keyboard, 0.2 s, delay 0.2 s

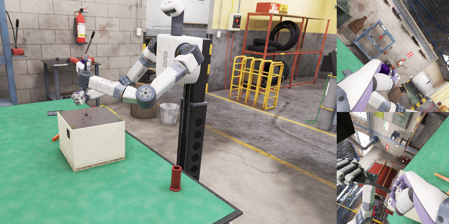R -449 428 1483, 73 -29 -62, -64 2 -77, 0, tips 18 39 106, 19 52 108, 6 44 68, -10 41 61, -22 40 55. L -428 258 1546, 35 -10 93, 93 13 -34, 0, tips 35 -64 102, 20 -38 68, 6 -37 67, -9 -33 63, -22 -31 61. Base. Camera 655, 2 32 95, 100 -5 0

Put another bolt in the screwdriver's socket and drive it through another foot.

-
